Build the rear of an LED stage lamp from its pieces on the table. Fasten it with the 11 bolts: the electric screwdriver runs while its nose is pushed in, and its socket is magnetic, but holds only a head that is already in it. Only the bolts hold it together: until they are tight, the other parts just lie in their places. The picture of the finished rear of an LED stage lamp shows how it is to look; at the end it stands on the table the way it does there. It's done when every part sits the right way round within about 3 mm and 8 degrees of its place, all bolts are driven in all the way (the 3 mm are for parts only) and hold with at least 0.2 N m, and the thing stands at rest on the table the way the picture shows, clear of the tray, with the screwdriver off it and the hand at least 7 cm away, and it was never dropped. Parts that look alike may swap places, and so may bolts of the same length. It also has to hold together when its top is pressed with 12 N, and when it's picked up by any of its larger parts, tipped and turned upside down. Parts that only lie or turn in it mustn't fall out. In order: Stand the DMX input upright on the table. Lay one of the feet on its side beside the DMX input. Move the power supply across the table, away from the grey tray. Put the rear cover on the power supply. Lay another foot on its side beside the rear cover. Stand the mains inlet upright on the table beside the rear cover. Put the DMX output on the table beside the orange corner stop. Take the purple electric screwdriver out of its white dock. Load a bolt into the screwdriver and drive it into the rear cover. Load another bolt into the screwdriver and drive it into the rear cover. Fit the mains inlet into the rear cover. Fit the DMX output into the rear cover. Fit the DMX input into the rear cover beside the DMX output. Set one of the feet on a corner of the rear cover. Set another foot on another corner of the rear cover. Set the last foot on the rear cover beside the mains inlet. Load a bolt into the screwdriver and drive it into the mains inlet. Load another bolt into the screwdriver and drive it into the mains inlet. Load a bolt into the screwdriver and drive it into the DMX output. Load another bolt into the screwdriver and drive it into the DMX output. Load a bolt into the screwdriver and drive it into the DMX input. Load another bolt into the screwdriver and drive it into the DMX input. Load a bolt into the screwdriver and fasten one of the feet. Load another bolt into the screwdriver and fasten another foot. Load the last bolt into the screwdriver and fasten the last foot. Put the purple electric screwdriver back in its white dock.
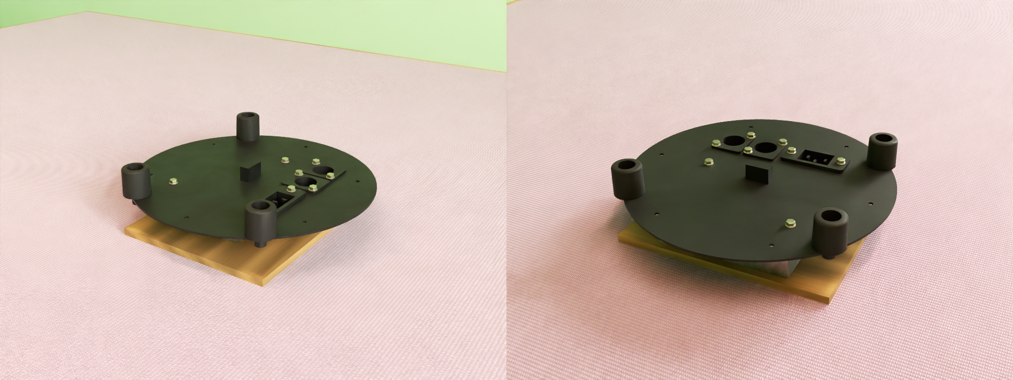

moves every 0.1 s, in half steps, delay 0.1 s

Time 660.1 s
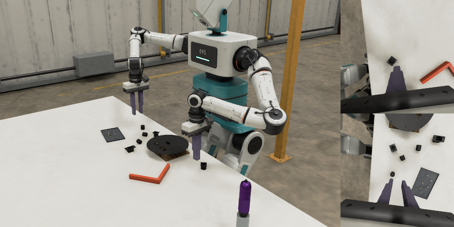C522 R458662658500600491420494440030e454574729 L524678559500600496433497426018e595622533

L520472492502438500529e520480492
L522472495501436502500e524470487
L520476494500438502500
L515484495500442500500
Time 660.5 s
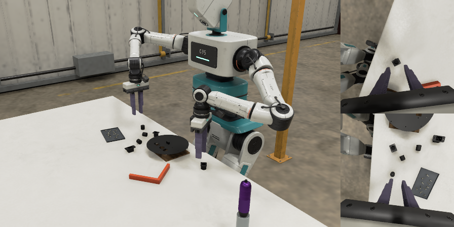C522 R458662658500600491420494440030e454575729 L530672557500600497480497402047e599617531

L513494497502454500500
L509512496500476500500
L505524497
L500526500
